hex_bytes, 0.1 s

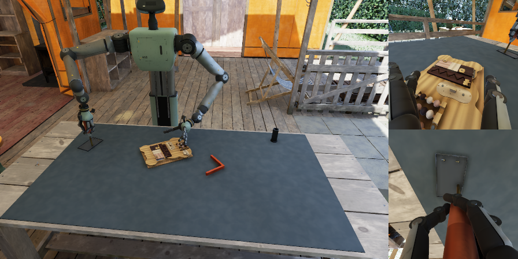R -720 861 1416, -8 99 -8, 97 6 -23, 24, tips 0 -12 142, 23 -9 143, 0 30 148, -23 -3 145. L -146 893 1403, -70 21 -69, -70 0 71, 126, tips 0 76 145, 23 -102 130, 0 -74 147, -23 -102 129. Base. Camera 987, 0 52 86, 100 0 0

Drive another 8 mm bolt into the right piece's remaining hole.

7AF7FE8047CE7E3634EC6800800800800800800800800800800800800800800800800800800000800800800800800800800800800800800800800800800
